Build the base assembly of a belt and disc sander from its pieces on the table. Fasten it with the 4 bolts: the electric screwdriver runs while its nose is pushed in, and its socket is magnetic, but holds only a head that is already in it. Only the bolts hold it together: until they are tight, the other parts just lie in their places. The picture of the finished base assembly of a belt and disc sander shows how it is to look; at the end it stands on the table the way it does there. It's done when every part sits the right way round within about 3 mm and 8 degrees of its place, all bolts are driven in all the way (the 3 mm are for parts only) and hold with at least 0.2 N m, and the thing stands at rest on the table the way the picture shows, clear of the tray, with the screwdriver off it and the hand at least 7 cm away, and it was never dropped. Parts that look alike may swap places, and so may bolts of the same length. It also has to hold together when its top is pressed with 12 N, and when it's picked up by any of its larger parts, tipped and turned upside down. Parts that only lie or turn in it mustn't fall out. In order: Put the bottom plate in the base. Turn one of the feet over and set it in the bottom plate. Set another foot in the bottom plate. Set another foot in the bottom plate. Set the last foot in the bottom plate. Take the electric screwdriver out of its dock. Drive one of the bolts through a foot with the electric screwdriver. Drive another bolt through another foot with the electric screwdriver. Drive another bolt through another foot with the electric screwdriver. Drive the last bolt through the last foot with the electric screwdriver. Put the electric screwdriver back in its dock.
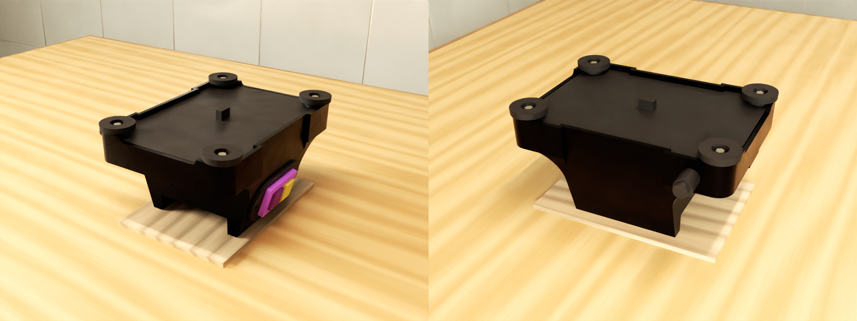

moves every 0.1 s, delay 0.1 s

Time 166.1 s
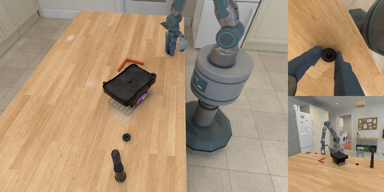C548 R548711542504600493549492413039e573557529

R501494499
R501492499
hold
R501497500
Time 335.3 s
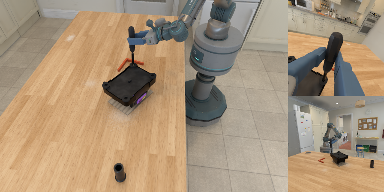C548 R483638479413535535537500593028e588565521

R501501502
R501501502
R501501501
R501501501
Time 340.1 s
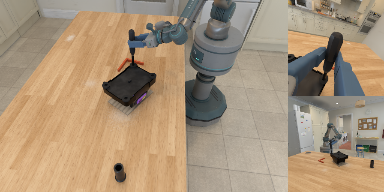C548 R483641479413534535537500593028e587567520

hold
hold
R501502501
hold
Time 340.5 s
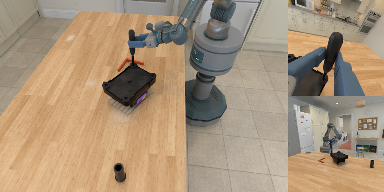C548 R483642479413534535537500593028e587567520

hold
R500502502
hold
hold
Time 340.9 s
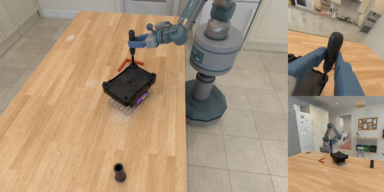C548 R483642479413534535537500593028e587567520

R500502501
hold
hold
hold
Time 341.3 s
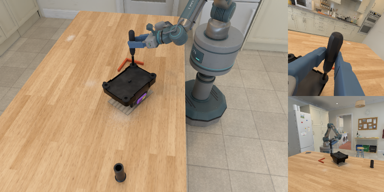C548 R483642479413534535537500593028e587567519

hold
R501502501
hold
R500502501
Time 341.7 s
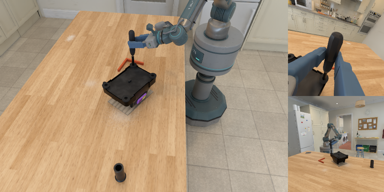C548 R483642479413534535537500593028e587567519

R500502502
hold
hold
R500502501
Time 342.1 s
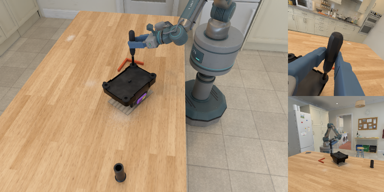C548 R483642479413534535537500593028e587567519

hold
hold
hold
hold
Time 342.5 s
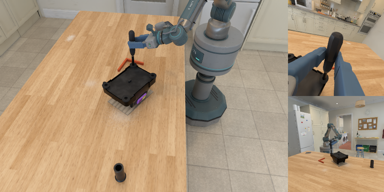C548 R483643479413534535537500593028e587567519

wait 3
R500500502
R500498502
R500496501
R501494501
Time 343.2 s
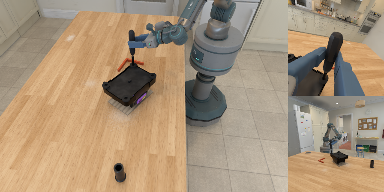C548 R483642479413535535537500593028e587567520

R501491502
R501485502
R501479502
R501480501
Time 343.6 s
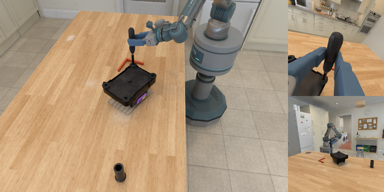C548 R483637479413535535537500593028e589565521

R500481501
R500483501
R501489502
hold
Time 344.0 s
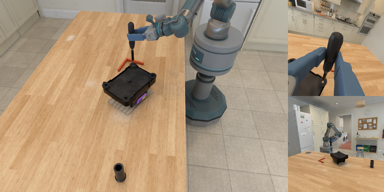C548 R483631479413535535537500593028e590563523

hold
R501498501
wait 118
R500496502
R500492503
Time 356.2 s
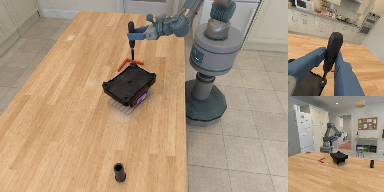C548 R483631479413535535537500593028e590563523

R501490510500502499500
R502491524502505496500
R502495538503508493500
R503500548502510492500
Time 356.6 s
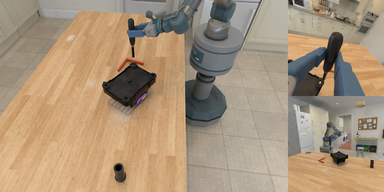C548 R483628486416537540541496591028e590561527

R504505553502511491500
R505509554502511490500
R506510554502511490500
R507511553502511491500
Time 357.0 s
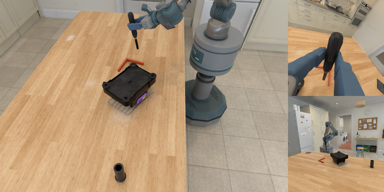C548 R484632508430547553554486583028e589557535

R507511553501511491500
R508513553500511490500
R509513552499511490500
R510512551499510490500
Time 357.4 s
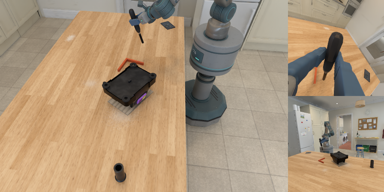C548 R487638531446555564564477574028e587555542

R510512551499510491500
R510513551498510491500
R511513550497509491500
R512512550497509491500
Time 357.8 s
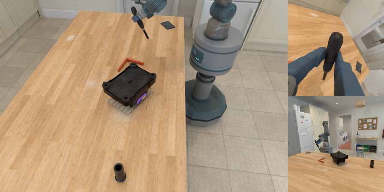C548 R491644553465563569570469565028e585554550

R512512550497509492500
R513513549496509492500
R514513549495509492500
R514512548495509493500
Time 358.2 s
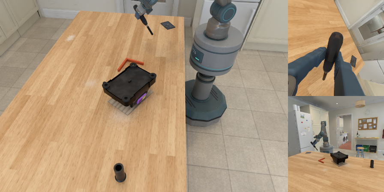C548 R496650575482571568573463557028e583553558

R514512548495508493500
R515512547495508493500
R515512547494508494500
R515512547493508494500
